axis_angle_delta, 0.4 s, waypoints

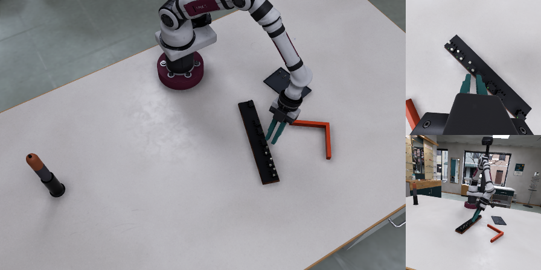R 428 100 54, 13 -36 -92, -93 -37 1, 12. Camera 888 -409 1184, -44 25 -86, 50 86 -1

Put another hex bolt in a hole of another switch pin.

position: -8.7 12.1 1.1; rotation: -0.78 -0.11 -0.61 5.3
